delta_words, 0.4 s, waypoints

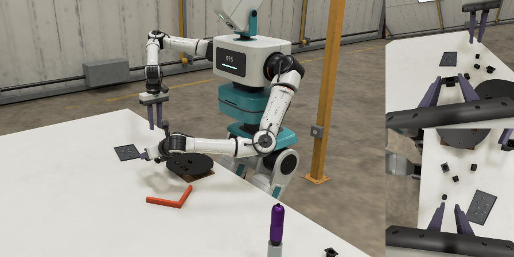R -184 644 1617, 0 100 0, -83 0 -56, 30. L -188 665 1364, -48 50 72, 82 -2 57, 49. Base. Camera 751, -1 38 93, 100 2 0

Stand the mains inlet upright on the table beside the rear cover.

R right 0 tipaway 0 L left 11 down 47 away 9 tipaway 1 tipleft 2 close 10 B500500500
